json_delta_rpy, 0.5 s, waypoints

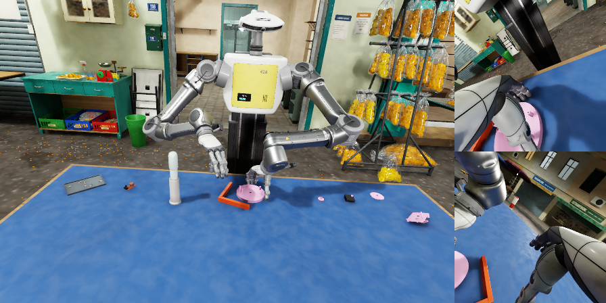R 563 -148 152, 31 15 -94, 86 39 34, 104, tips 9 -10 133, 25 112 135, 6 113 135, -11 113 131. L 459 35 15, 0 0 -100, 92 40 0, 104, tips 7 21 128, 25 -107 135, 6 -107 135, -11 -107 131. Base. Camera 1386 -119 628, -90 0 -43, -2 100 5

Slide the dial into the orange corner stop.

{"right": {"position": {"x": 0.1, "y": 0.0, "z": 0.0}, "rotation": {"roll": -0.1, "pitch": 0.0, "yaw": 0.0}, "thumb": {"thumb_x": 0.0, "thumb_y": 0.1, "thumb_z": 0.0}, "index": {"index_x": 0.1, "index_y": -0.1, "index_z": 0.0}, "middle": {"middle_x": 0.1, "middle_y": -0.1, "middle_z": 0.0}, "ring": {"ring_x": -0.1, "ring_y": -0.1, "ring_z": 0.0}}, "left": {"position": {"x": 2.6, "y": -8.1, "z": 0.0}, "rotation": {"roll": 0.1, "pitch": 0.1, "yaw": 0.0}, "thumb": {"thumb_x": -0.7, "thumb_y": -0.2, "thumb_z": -0.3}, "index": {"index_x": 0.0, "index_y": 3.8, "index_z": 1.3}, "middle": {"middle_x": 0.0, "middle_y": 3.5, "middle_z": 0.3}, "ring": {"ring_x": 0.0, "ring_y": 3.4, "ring_z": -0.1}}, "base": {"forward": 0.0, "left": -0.1, "turn_left": 0.0}}
